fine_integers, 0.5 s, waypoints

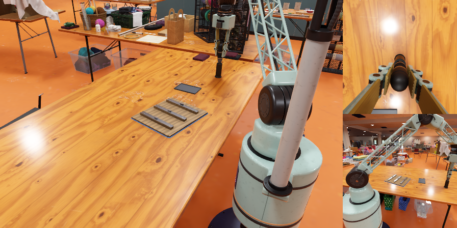R 514 -791 174, 0 -1 -100, -98 19 0, 35. Base. Camera -7 943 728, 39 -77 -50, -89 -46 1
51393,-79111,17418,19902,-24244,67,3506,0,0,0

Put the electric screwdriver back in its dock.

51393,-79111,16018,19875,-24257,22,0,-1,3,0
